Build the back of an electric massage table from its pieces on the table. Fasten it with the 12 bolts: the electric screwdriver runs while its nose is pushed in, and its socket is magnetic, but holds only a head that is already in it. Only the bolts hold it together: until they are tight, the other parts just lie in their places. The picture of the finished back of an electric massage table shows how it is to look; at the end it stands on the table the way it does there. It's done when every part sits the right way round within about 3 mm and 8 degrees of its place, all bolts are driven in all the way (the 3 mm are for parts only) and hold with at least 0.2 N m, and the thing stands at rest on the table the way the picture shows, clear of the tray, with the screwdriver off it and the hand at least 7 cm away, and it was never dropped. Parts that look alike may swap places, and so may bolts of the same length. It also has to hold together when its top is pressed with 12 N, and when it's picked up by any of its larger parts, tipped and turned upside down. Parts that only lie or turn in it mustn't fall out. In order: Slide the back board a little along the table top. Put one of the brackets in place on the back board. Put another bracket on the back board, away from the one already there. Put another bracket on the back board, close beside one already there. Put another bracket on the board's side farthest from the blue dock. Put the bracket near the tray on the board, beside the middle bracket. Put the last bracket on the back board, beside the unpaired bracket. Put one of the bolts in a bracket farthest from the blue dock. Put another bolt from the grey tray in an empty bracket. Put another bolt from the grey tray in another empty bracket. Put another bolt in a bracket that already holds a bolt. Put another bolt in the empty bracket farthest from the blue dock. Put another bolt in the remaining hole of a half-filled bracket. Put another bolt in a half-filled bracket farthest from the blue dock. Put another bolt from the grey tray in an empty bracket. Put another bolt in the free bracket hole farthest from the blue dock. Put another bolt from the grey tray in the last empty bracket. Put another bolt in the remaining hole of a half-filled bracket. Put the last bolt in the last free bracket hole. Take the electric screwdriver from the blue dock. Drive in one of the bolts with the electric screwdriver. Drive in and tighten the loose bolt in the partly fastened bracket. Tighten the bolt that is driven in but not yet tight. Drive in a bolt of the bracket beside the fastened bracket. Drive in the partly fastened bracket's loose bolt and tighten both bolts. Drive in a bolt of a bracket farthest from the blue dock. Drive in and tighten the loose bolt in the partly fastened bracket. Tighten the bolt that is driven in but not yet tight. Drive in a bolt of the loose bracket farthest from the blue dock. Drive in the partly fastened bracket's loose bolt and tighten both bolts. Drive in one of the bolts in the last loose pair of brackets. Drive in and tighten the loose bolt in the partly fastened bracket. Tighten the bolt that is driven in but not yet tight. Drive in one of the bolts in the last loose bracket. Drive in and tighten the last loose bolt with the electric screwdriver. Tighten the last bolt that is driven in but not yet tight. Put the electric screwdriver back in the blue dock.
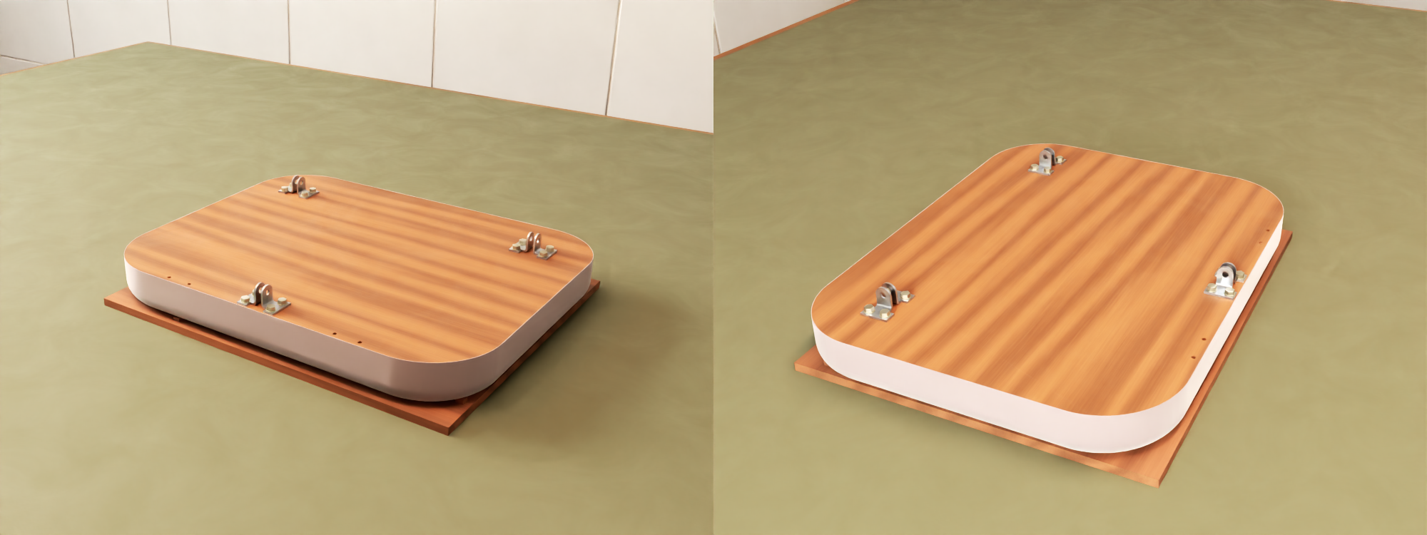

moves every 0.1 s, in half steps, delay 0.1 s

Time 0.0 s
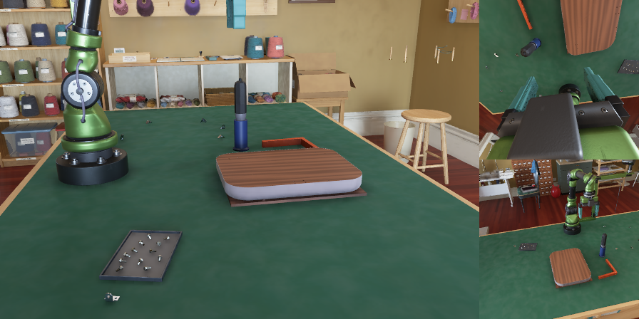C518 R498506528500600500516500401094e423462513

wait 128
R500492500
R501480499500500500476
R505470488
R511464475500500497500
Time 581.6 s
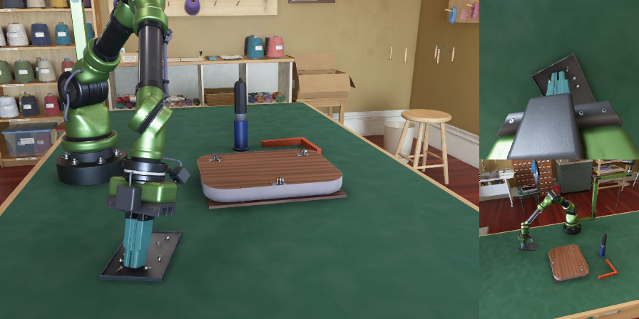C518 R458590399488594470407500538002e454486475

hold
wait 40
R500496500
R499486501
R500470503500506500500
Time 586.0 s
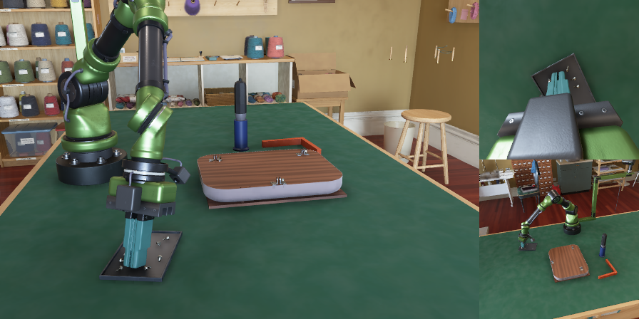C518 R458589399488594470407500538002e454486476

R502460510500514500500
R510456519500532500500
R517458534500550500500
R525460550500562500500
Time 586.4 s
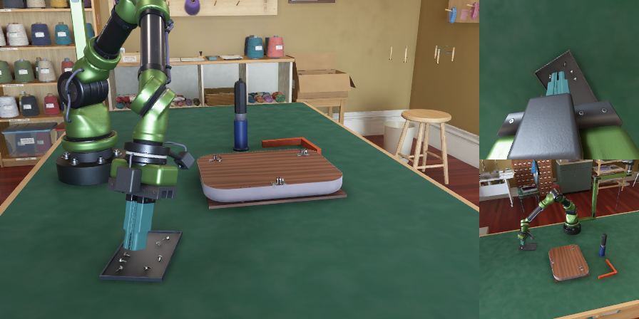C518 R459581402483595472415501553002e457484483

R531466561501570501500
R533470568501572501500
R534474573500572500500
R538480577500570500500
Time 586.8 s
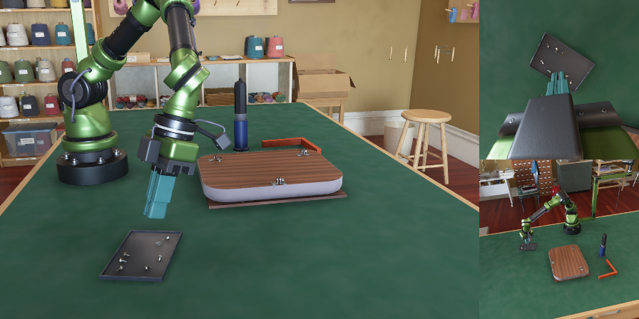C518 R466574415472595484452500588002e463487494

R541486580501570501500
R542490581501570501500
R544492583500570500500
R547496583500570500500
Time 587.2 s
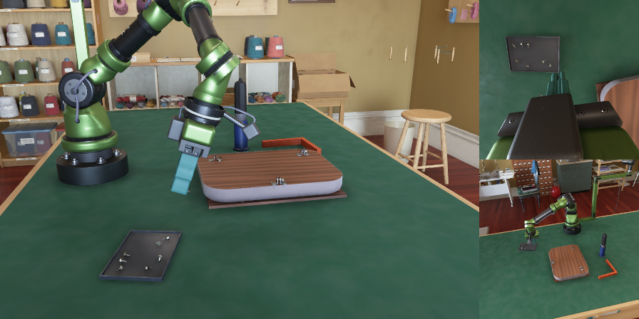C518 R475571433467594500502500600002e468490502

R547498583501570499500
R548502581501570499500
R549506580500572500500
R548508575500572500500
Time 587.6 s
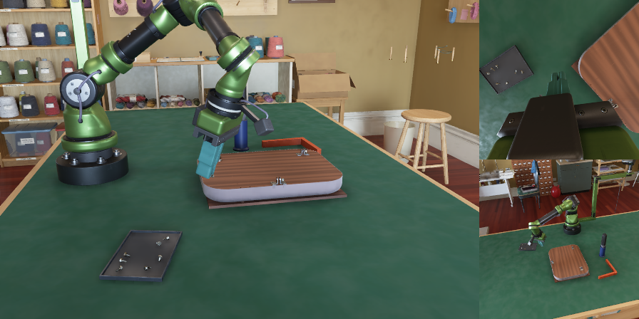C518 R485570450472595517552500585002e471493510

R548508573501570499500
R542510564501566499500
R537512555500560500500
R531516544501554501500
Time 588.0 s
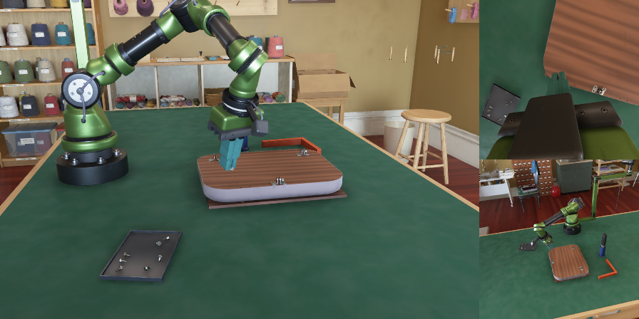C518 R494572465484595528587500549002e473497518

R526520531500546500500
R518522522500534500500
R509522514500522500500
R505520507501512499500
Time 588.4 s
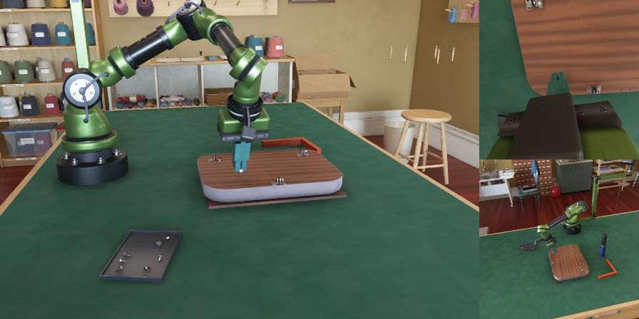C518 R499577471493595532598500521002e475502523

R500518503500506500500
R500514500500502500500
R500510500
R500506500
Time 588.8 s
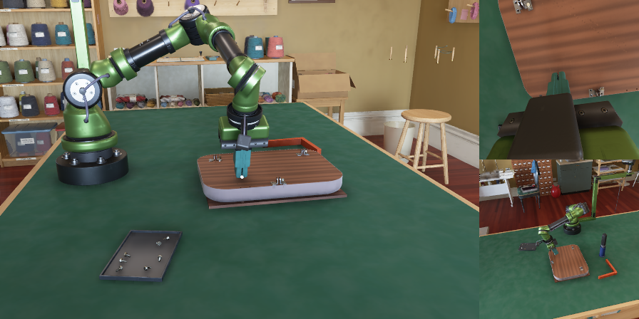C518 R500580472494594532599500517002e476504523

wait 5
R500500500500500500515
R500500500500500500512
hold
hold
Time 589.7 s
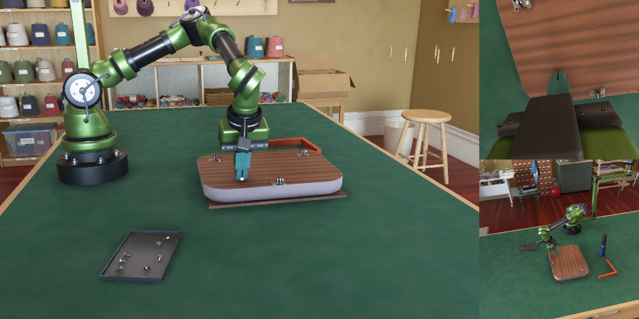C518 R500581472494594532599500517002e476504523

hold
hold
hold
hold
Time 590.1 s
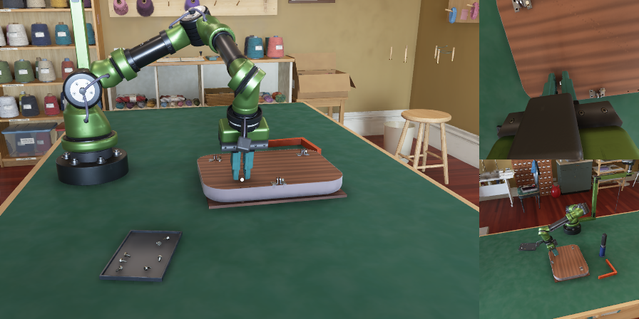C518 R500581472494594532599500517014e476504523

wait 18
R500496500504500501500
R500490500514500502500
R500488497526500504500
R501490496537500507500
R500490494549500509500
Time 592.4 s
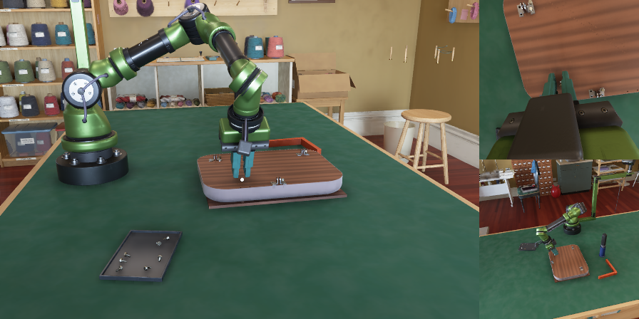C518 R500579471492589545599500517014e476502511

R501490493556500510500
R502492491554500509500
R501496493551500509500
R500498492546500509500
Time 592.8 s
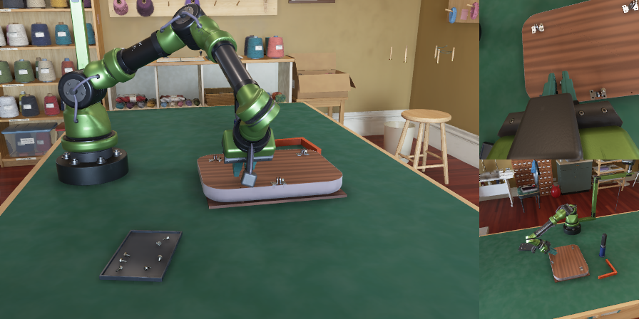C518 R500577470487564575598500517014e474506485

R500500492540502506500
R500502494531502504500e472530424
R501506496524500503500
R501508499516500503500e481524456
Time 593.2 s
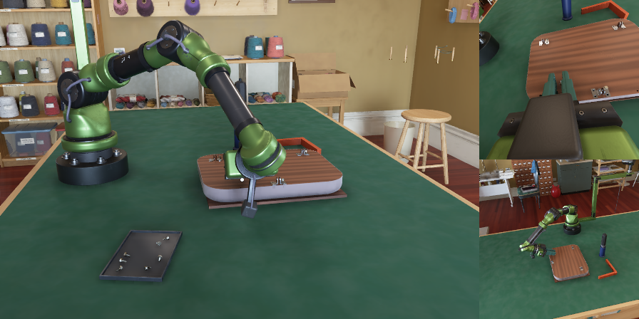C518 R500577468485541590599500517014e469514469

R500508500
R500506500503500500500
hold
hold
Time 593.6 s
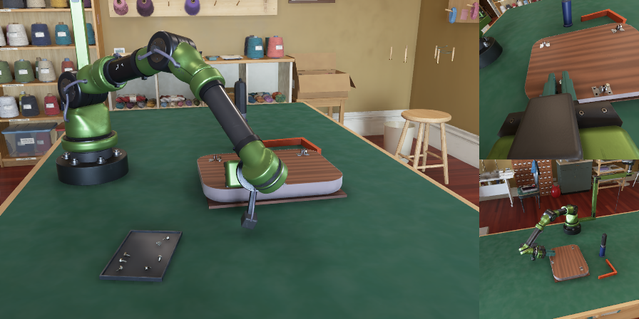C518 R500579468484536592599500517014e467516465

hold
hold
hold
R500500500500500500496
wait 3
R500500500500500500497
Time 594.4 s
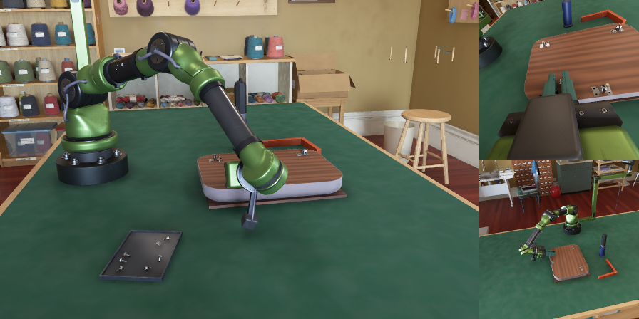C518 R500579468484536592599500517010e467516466

hold
R500500500500500500497
hold
hold
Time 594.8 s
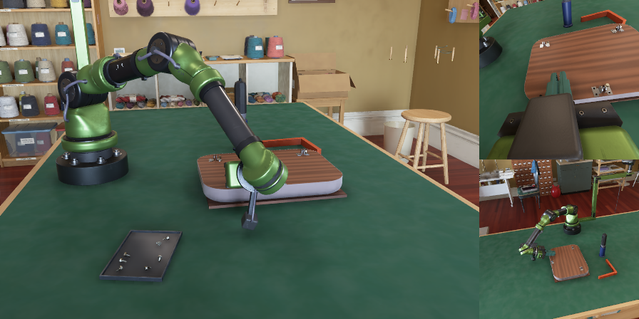C518 R500579468484536592599500517005e467516466

R500500500500500500505
hold
hold
hold
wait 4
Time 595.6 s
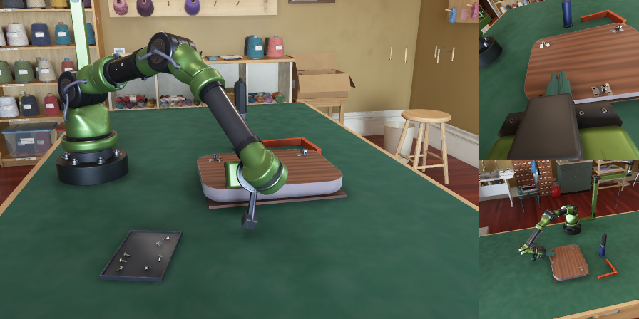C518 R500579468484536592599500517005e467516466

hold
hold
hold
hold
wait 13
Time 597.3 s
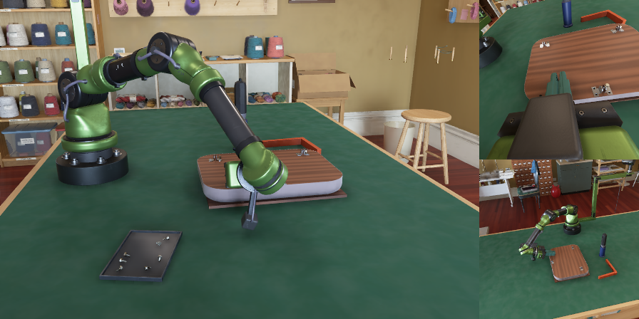C518 R500579468484536592599500517005e467516466

hold
hold
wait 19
R500492500
R500484500497498500500
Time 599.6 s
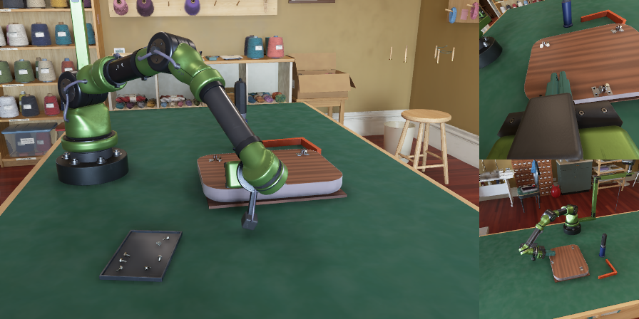C518 R500578468484536592599500517005e467515466

R503476500489490498500
R507472501480480495500
R513474501468468490500
R516478501460460485500
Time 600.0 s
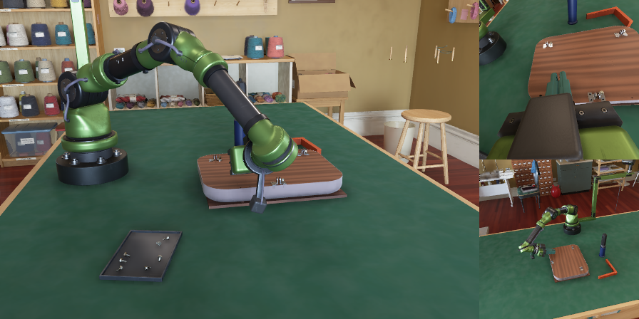C518 R501573468474549583595500530005e468509471

R518482500456454480500e512456562
R520486499456452477500
R522492496457452472500
R522494496459452468500
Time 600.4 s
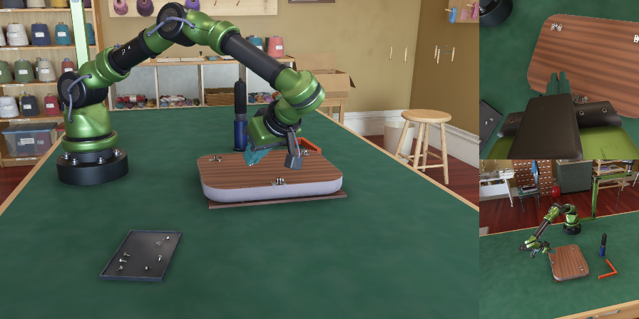C518 R506570468461577550579500561005e470500485

R524498495463452464500
R522502493465452461500
R521506492470454459500
R518506492475456459500
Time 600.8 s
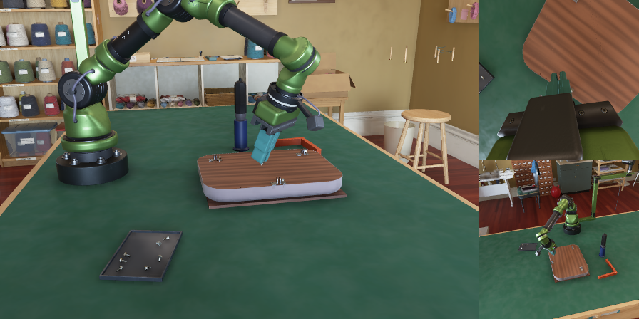C518 R510570467474595516553500585005e465487498

R514508491481458461500
R511510491484462464500
R510514492488470468500
R508514494492474474500
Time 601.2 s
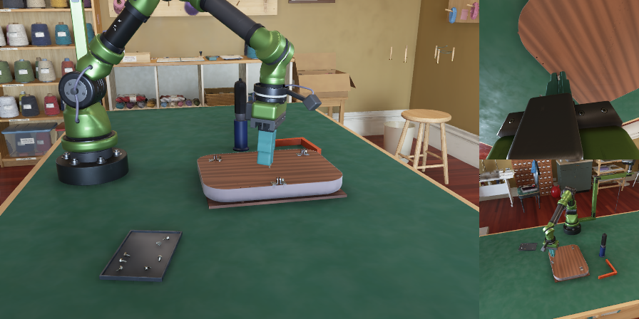C518 R513572465498600501528500596005e456478503

R505518494495482482500
R503518497498488487500
R501514499
R500504500500498497500
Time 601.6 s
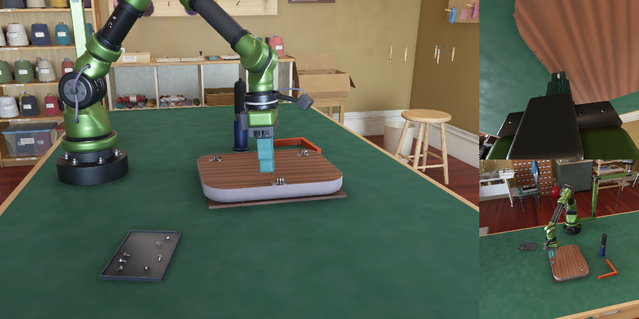C518 R514576465508600499518500598005e454476502

hold
hold
hold
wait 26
R500504500
